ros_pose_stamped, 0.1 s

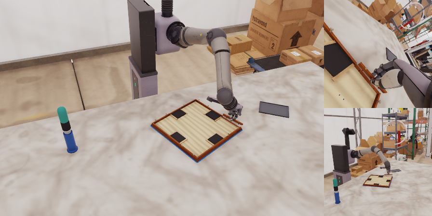R 146 -622 40, 3 -6 -100, 93 36 1, 1, tips 13 32 105, 20 46 105, 5 46 106, -8 35 48. Base. Camera -543 -1483 914, 28 74 -61, 93 -36 0
pose: {position: {x: 0.1463, y: -0.6222, z: 0.0397}, orientation: {x: 0.564, y: 0.825, z: -0.015, w: 0.029}}
gripper: {position: 0.0013}
thumb: {thumb_x: 0.0129, thumb_y: 0.0323, thumb_z: 0.1052}
index: {index_x: 0.0203, index_y: 0.0461, index_z: 0.1053}
middle: {middle_x: 0.0051, middle_y: 0.0463, middle_z: 0.1056}
ring: {ring_x: -0.0082, ring_y: 0.0355, ring_z: 0.0481}
base: {forward: 0.0000, left: 0.0000, turn_left: 0.000}

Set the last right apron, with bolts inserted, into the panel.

pose: {position: {x: 0.1477, y: -0.6217, z: 0.0358}, orientation: {x: 0.563, y: 0.825, z: -0.016, w: 0.030}}
gripper: {position: 0.0000}
thumb: {thumb_x: 0.0147, thumb_y: 0.0421, thumb_z: 0.1022}
index: {index_x: 0.0192, index_y: 0.0413, index_z: 0.1035}
middle: {middle_x: 0.0046, middle_y: 0.0417, middle_z: 0.1037}
ring: {ring_x: -0.0082, ring_y: 0.0347, ring_z: 0.0488}
base: {forward: -0.0001, left: 0.0000, turn_left: 0.000}
